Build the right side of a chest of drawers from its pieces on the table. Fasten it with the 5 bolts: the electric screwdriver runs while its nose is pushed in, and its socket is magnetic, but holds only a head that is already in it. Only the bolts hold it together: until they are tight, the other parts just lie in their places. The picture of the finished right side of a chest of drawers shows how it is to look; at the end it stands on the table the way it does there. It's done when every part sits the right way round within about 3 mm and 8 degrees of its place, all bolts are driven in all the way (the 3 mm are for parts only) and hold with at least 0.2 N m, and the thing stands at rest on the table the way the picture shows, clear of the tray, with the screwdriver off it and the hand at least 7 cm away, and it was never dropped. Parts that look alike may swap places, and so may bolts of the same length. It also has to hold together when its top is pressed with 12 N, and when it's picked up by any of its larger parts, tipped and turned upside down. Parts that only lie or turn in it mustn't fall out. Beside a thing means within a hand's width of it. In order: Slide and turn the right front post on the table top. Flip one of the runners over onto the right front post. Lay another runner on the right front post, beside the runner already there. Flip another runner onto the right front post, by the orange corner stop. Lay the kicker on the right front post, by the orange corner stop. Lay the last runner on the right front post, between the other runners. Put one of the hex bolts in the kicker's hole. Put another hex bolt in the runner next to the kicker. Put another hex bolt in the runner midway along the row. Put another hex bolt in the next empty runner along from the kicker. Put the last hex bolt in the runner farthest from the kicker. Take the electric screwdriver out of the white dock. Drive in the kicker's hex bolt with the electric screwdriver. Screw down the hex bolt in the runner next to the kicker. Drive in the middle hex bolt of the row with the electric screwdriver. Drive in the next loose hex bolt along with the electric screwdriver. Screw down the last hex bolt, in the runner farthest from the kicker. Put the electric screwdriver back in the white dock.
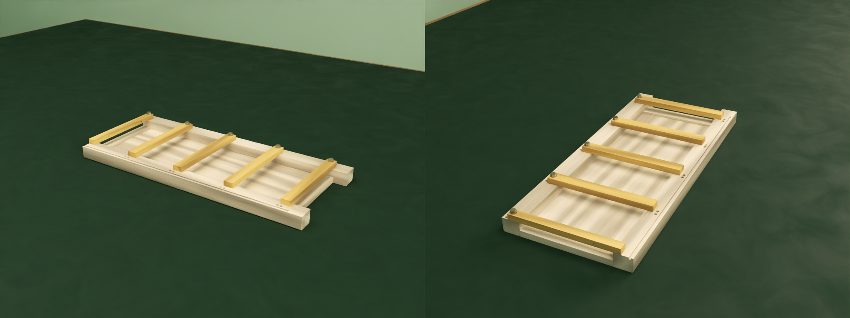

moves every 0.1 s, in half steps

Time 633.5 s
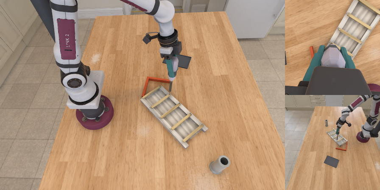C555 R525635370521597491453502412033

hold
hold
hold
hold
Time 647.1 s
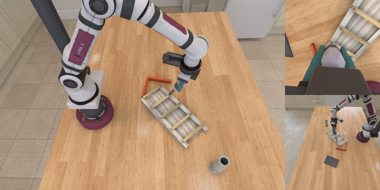C555 R533646360496597523451518415033

R510498488508500504500
R504480492
R502464496492502496500
R502452500478506490500
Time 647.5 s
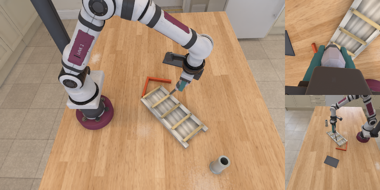C555 R534642359497598521450517415033

R504452498468512482500
R506456490464514478500
R508468484468516480500
R500500500500500500500
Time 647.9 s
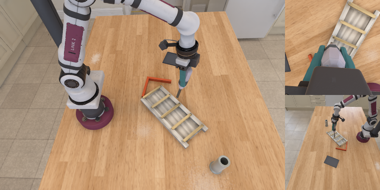C555 R535635357512599498444505417033

hold
hold
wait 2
R500496500
hold
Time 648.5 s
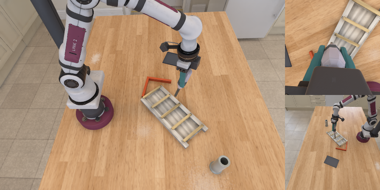C555 R534636358508600505446508416033

hold
hold
R502492498496502498500
R504484496490506494500
R506482494484510490500
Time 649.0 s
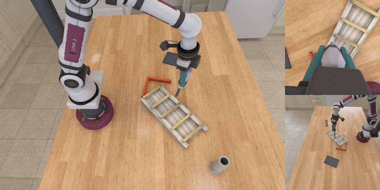C555 R535635358510600501445506417033

R506486490480512486500
R504496492482510486500
R504504496490506490500
R502506498496504496500
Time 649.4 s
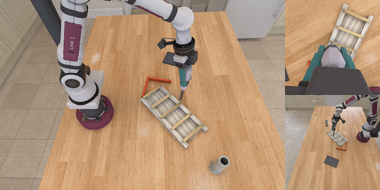C555 R536634356518598488440502420033

hold
hold
hold
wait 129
R498502502
